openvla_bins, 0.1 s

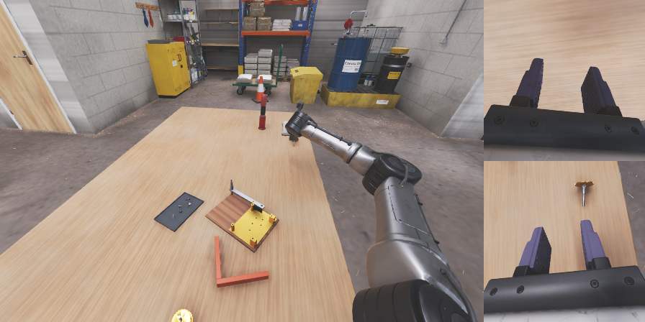R 229 -135 876, 12 1 99, 99 6 -12, 40. L -370 444 87, 0 82 57, -45 51 -74, 50. Base. Head -64 35. Camera 532, 0 -82 -57

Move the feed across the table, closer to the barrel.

137 123 140 133 135 133 108 128 128 128 128 128 128 136 128 128 128 128 128
